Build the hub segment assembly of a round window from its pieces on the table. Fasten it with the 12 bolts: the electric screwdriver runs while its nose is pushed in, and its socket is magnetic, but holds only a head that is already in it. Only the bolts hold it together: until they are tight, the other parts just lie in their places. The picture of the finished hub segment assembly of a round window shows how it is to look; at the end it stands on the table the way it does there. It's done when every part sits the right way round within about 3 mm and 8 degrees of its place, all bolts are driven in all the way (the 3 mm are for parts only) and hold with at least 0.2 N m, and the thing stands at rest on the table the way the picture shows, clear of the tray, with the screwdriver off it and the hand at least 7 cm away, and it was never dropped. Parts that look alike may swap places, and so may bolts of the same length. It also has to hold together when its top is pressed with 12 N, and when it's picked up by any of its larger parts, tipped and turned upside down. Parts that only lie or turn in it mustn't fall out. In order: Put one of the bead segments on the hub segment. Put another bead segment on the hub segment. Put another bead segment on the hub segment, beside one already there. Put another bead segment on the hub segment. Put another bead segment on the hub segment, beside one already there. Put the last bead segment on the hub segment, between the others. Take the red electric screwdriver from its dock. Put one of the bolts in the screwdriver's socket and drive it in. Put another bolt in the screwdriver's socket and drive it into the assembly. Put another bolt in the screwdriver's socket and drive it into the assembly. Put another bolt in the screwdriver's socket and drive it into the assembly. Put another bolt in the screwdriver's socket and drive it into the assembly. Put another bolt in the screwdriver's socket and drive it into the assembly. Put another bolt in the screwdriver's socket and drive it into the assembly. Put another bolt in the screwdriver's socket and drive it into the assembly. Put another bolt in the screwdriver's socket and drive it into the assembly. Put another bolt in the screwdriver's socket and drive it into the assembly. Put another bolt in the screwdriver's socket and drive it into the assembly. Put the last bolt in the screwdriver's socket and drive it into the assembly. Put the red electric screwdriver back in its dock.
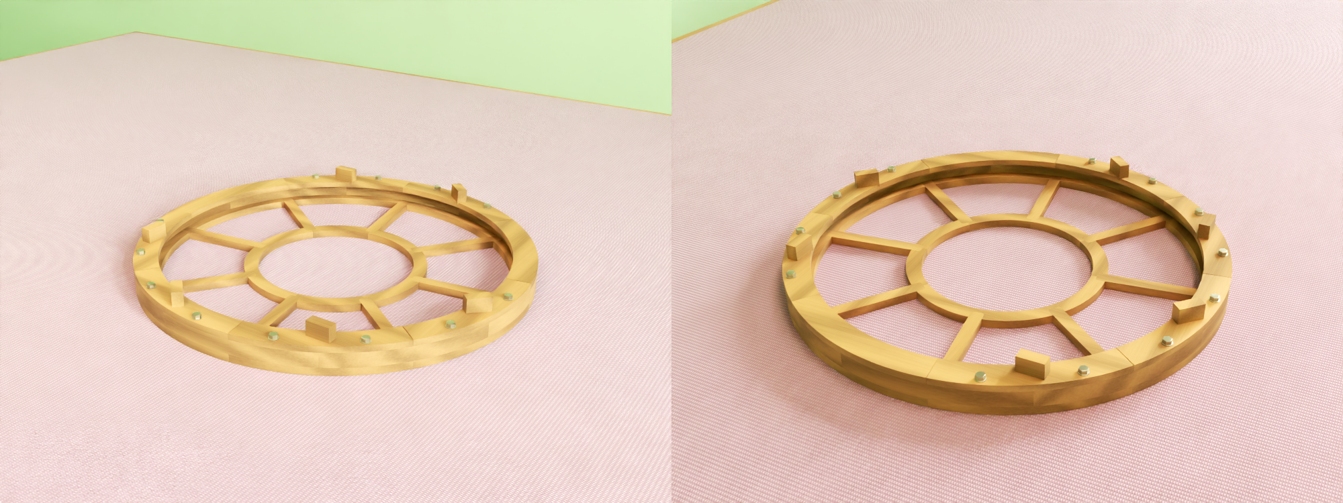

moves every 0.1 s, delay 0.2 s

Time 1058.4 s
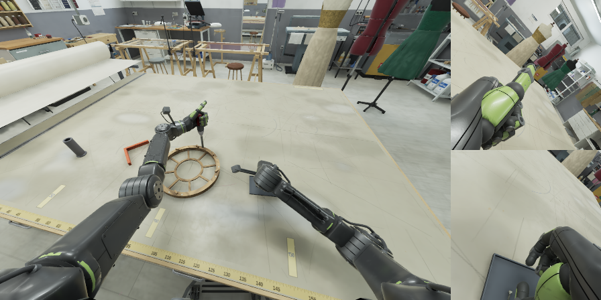C545 R534636343504599511539489592011t517527606i518563608m506543574r490540566l479539560e584613271 L483596399600504494494504400000t565405579i523467564m505470563r489471564l472456575e439593303 E500545

R502507489499530500500t500497499i501496499m500500499r500500499l500500499e465513498
R501509491499529501500t500500499i501494498m500500497r500500497l500500497e444524481
R502509491499525501500t500503498i501493497l501500497e436525472
R502510490498519500500m500500497r500500497e449515478
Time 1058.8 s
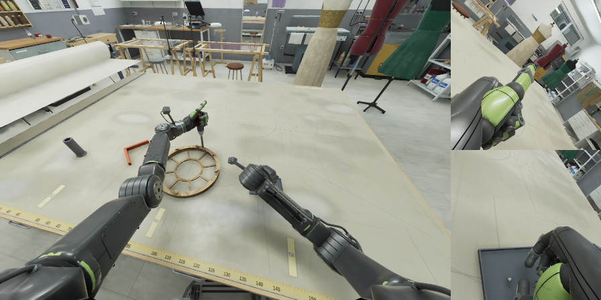C545 R535639339506600508575490565008t517529606i519560607m506543574r490540566l479539559e571618272 L483596399600504494494504400000t565405579i523467564m505470563r489471564l472456575e439593303 E500545

R501506494499512499500t500504499m500500497r500500497l501501498e471506489
R501503497t500501501i499506503m500500502r500500502l500500502
Rt500500502m500500502r500500502l500500502
hold
